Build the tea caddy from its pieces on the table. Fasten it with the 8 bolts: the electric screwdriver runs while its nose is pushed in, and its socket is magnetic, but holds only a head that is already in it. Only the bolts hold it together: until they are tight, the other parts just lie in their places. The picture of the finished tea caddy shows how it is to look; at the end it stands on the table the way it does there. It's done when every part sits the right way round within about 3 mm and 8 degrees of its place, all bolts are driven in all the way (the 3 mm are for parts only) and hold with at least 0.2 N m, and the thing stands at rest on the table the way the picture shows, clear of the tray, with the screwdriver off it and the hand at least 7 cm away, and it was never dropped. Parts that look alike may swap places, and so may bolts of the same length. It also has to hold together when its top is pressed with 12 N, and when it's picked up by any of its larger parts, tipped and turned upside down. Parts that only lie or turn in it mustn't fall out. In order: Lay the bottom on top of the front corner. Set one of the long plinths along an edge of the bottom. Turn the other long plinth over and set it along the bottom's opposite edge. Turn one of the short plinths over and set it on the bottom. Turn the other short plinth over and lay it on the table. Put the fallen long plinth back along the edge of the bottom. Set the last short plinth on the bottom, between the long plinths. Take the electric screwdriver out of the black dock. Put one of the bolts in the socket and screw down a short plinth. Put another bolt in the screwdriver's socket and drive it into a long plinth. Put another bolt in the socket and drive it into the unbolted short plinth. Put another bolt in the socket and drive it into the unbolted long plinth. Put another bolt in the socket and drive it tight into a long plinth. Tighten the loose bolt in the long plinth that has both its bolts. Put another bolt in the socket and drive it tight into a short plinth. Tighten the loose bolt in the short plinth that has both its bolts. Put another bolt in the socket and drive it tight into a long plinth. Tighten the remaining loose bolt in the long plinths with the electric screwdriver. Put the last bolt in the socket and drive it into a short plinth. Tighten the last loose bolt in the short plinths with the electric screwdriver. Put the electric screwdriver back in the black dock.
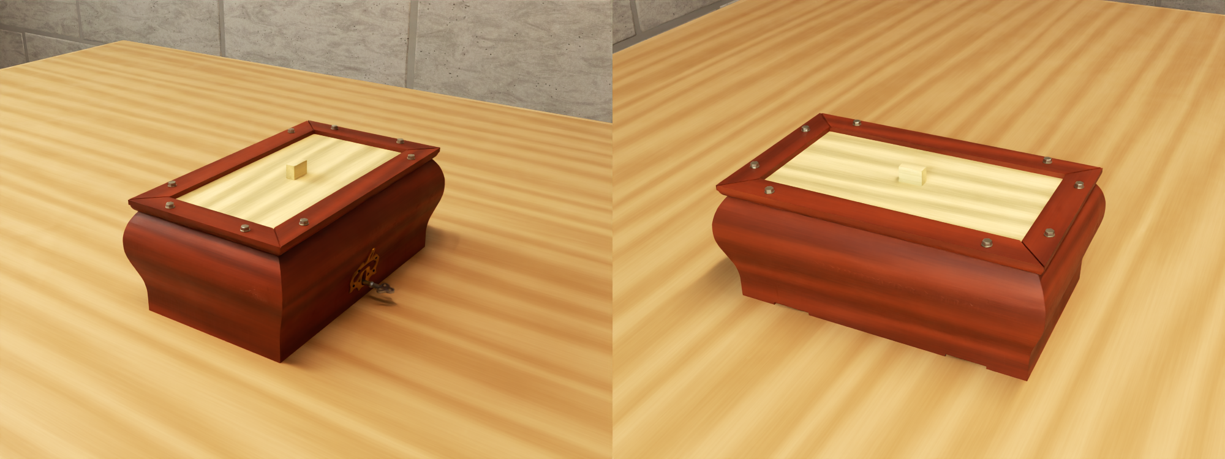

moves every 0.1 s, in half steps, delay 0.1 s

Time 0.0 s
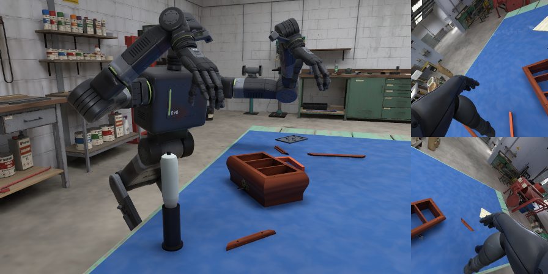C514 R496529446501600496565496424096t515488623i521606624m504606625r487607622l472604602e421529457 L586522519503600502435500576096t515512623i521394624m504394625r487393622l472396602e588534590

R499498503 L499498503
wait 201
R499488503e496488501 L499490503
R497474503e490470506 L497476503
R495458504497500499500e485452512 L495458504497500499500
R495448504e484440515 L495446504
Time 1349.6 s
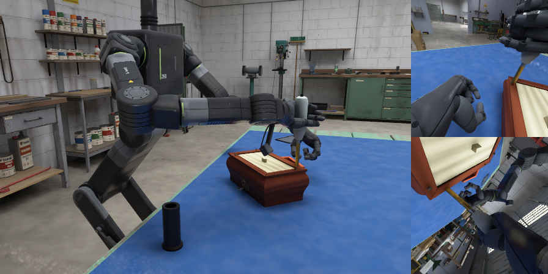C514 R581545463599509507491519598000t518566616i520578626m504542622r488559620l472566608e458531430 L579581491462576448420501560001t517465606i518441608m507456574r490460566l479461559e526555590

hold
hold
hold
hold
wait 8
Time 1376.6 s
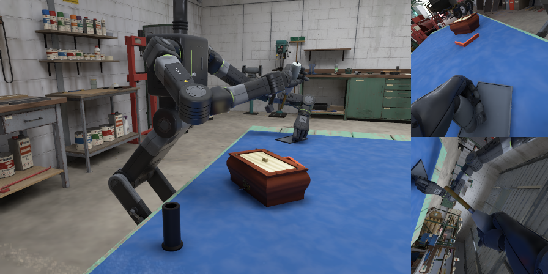C514 R596522548595508531472471592000t518567615i520578626m504542622r488559620l472565608e491534473 L609601632479597509527497596003t517466606i518440608m507456574r490460566l479461559e560540668

L494496511
L496496512
L499496509
L500498506
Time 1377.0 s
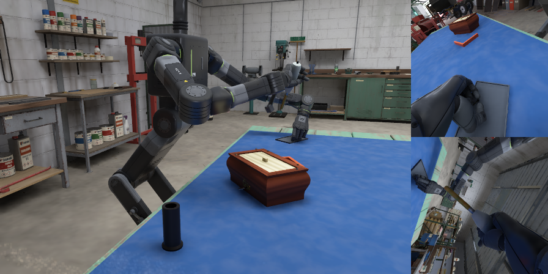C514 R596522548595508531472471592000t518567615i520578626m504542622r488559620l472565608e491534473 L609601634479597509527497596003t517466606i518440608m507456574r490460566l479461559e559540669

L500496506
L500496506
L500496506
L500498504
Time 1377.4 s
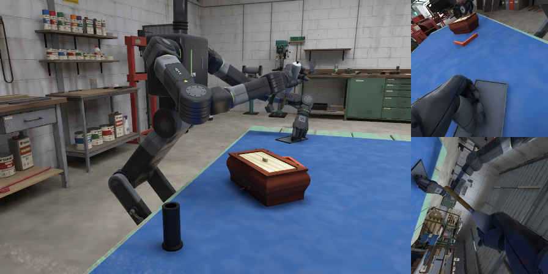C514 R596522548595508531472471592000t518567615i520578626m504542622r488559620l472565608e491534473 L609600635479597509527497596003t517466606i518440608m507456574r490460566l479461559e560540669

hold
hold
hold
hold
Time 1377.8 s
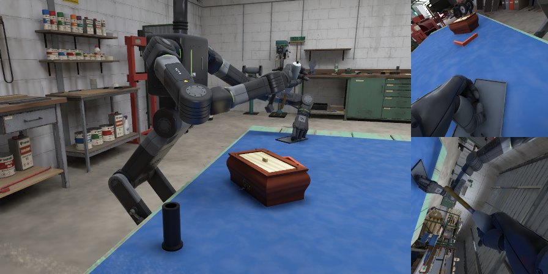C514 R596522548595508531472471592000t518567615i520578626m504542622r488559620l472565608e491534473 L609601636479597509527497596003t517466606i518440608m507456574r490460566l479461559e560540669

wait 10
L497494499
L500490500
L500486500
L504480499
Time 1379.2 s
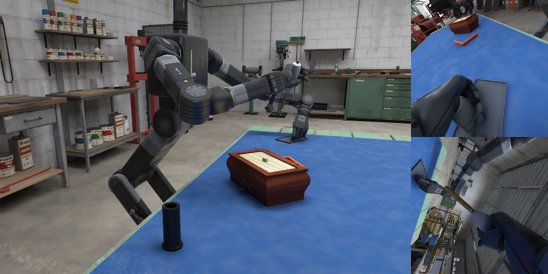C514 R596522548595508531472471592000t518567615i520578626m504542622r488559620l472565608e491534473 L609600636479597509527497596003t517466606i518440608m507456574r490460566l479461559e560539669

L509474496
L517472494500502500500
L525476493500504500500
L527482492
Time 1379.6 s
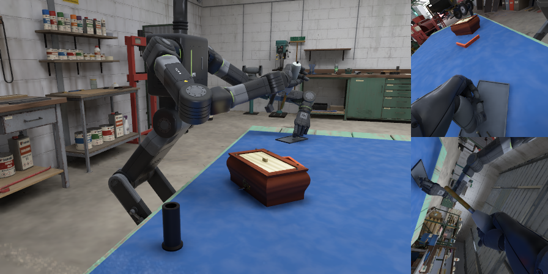C514 R596522548595508531472471592000t518567615i520578626m504542622r488559620l472565608e491534473 L612595635479597509528497596003t517466606i518440608m507456574r490460566l479461559e563536666

L523492493500502500500
L516498496
hold
hold
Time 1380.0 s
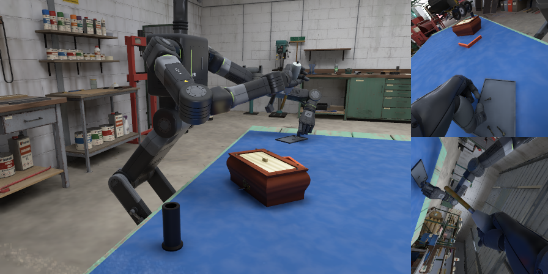C514 R596522548595508531472471592000t518567615i520578626m504542622r488559620l472565608e491534473 L617594634479597509529498596003t517466606i518440608m507456574r490460566l479461559e567533660

hold
hold
hold
hold
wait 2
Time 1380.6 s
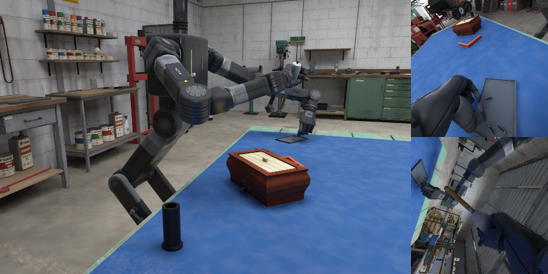C514 R596522548595508531472471592000t518567615i520578626m505542622r488559620l472565608e491534473 L617594634479597509529497596003t517466606i518440608m507456574r490460566l479461559e567533660

hold
hold
hold
hold
Rm501493497
hold
hold
Rm501493496
hold
hold
Rm501493496
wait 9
L497498499
L496500500500502500500
L493502498
L489502500502504499500
L487504501
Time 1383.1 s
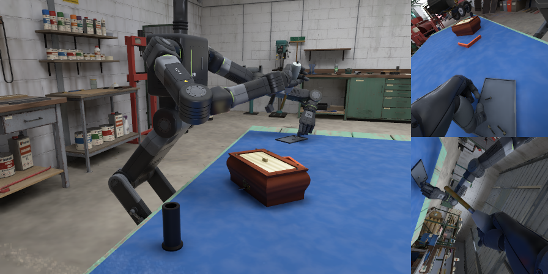C514 R596522548595508531472471592000t518567615i520578626m505542622r488559620l472565608e491534473 L616595634479597509530497595003t517466606i518440608m507456574r490460566l479461559e567534660

L487504501500502500500
L487504499499502498500
L488502496499504498500
L487504499500504500500
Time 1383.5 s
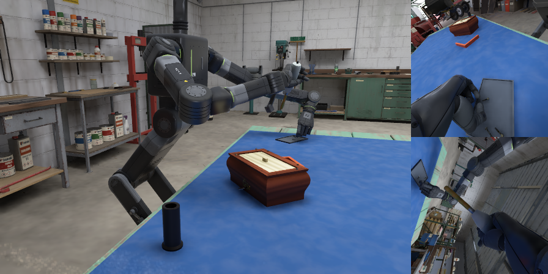C514 R596522548595508531472471592000t518567615i520578626m505542622r488559620l472565608e491534473 L614596634480597510532497595003t517466606i518440608m507456574r490460566l479461559e565536663

L487504501
Rm501494497 L487504501500502500500
L489504500500504500500
Rm501493496 L489504500
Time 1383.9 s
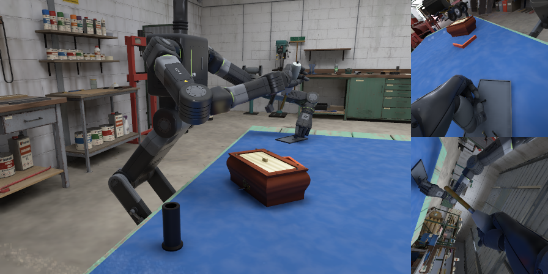C514 R596522548595508531472471592000t518567615i520578626m504542622r488559620l472565608e491534473 L612598634480597511534497594003t517466606i518440608m507456574r490460566l479461559e564537664

Rm501492495 L491506499500502500500
Rm501492496 L494506500
Rm501494498 L496508500
Rm500495498 L497508499
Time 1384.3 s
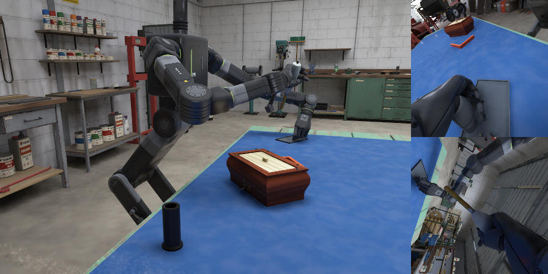C514 R596522548595508531472471592000t518567615i520578626m505542622r488559620l472565608e491534473 L611600634480597511535497593003t517466606i518440608m507456574r490460566l479461559e563538663

Rm501494497 L498510501
Rm501493496 L498508501
L497498499
Rm501491495 L496496501
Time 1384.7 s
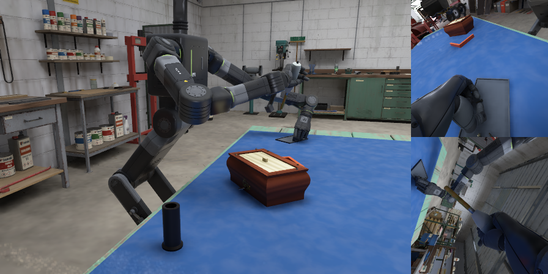C514 R596522548595507531472471592000t518567615i520578626m504543622r488559620l472565608e491534473 L611601634480597511535497593003t517466606i518440607m507456574r490460566l479461559e564538662

hold
Rm501492496
Rm501494497l501500500
hold
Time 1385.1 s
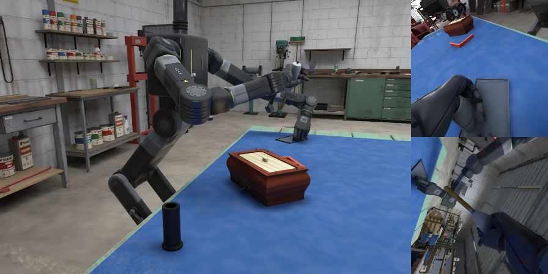C514 R596522548595508531472471592000t518567615i521578626m505542622r488559620l472565608e491534473 L611601634480597511535497593003t517466606i518440608m507456574r490460566l479461559e563538663

Rm501493496
Rm502491495
hold
Rm501493497 Lt500498500i500502500
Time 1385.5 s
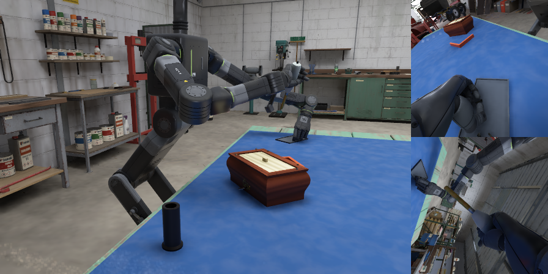C514 R596522548595508531472471592000t518567615i520578626m504542622r488559620l472565608e491534473 L611601634480597511535497593003t517466606i518440608m507456574r490460566l479461559e563538663

L498500501t500498499i500502499
Rl499500500 Lt501495498i501504498m500500497r500500497l500500498
L497502499t501495498i501505498
L497500499m500500497r500500497l501500497
L497500499t500497499m500500497r500500497
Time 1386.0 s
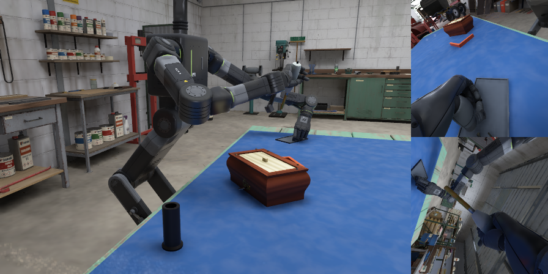C514 R596522548595508531472471592000t518567615i521578626m504543623r488559620l471565608e491534473 L611602634480597511535497593000t518461604i519445606m507456571r490460563l479461558e563538663

L498500501i500502500m500500497l500500498
Lt499504503i499496503m499501504r500500502l500500503
Rm501492495 L498502501t499503502i499498502m499500505r500500504
Rl501500500 Lt500499500i500501501m500500503r500500503l500500502
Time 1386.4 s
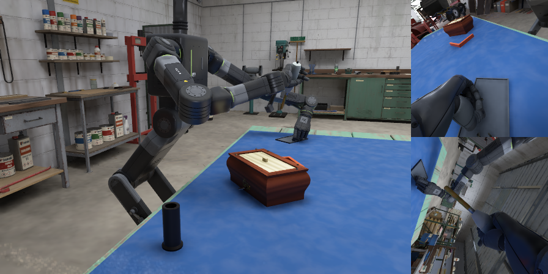C514 R596522548595508531472471592000t518567615i521578626m504543623r488559620l471565608e491534473 L611602634480597511536497593000t518461605i519446606m506457571r490460563l479461557e563538662

Lt500496498i500503499m500500497r500499498l500500498
Li501504499r500500497
Rm501493497 Lm500500497r500500497l501500497
Lm500500497r500500497
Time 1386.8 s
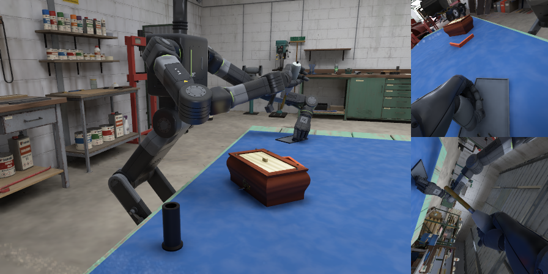C514 R596522548595508531472471592000t518567615i521578626m505542622r488559620l472566608e491534473 L611602634480597511536497593000t518460604i519446606m506457570r490460562l479461557e564538662

Lm500500497l500499498
L496502501m500500497r500500497l500500498
Rm501492495 Lm500500497l500500498
Lm500500497r500499497l500499498
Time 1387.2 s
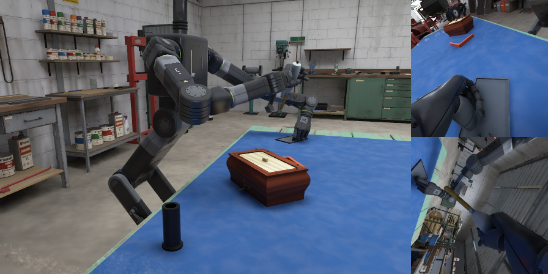C514 R596522548595508531472471592000t518567615i520578626m504543623r488559620l472565608e491534473 L611602634480597511536497593000t518460605i520447606m506457566r490460559l479460554e564538662

Lm500499498l500499498
Rm501493497
Lm500499499r499499499l500499499
Lt501496499m500499499
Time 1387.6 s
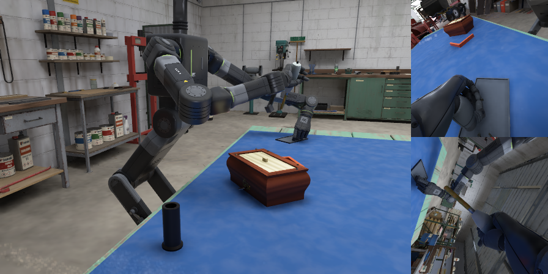C514 R596522548595508531472471592000t518567615i521578626m504542622r488559620l472565608e491534473 L611602634480597511535497593000t518460605i520447606m506456564r490459557l479459552e564538662

Rm501492495 Lr500499499
Rl499500500 Lr500499499e492522479
L496502501
Rm501493497
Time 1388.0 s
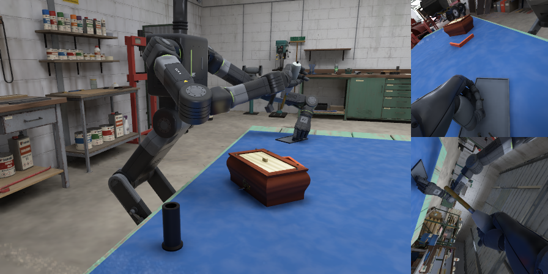C514 R596522548595508531472471592000t518567615i521578626m505542621r488559620l471566608e491534473 L611602634480597510535497593000t518460605i520447606m506455563r490458556l478458551e563541660

Rl501499500 Lr500499500
hold
Rm501492495 L496500501
L496502501
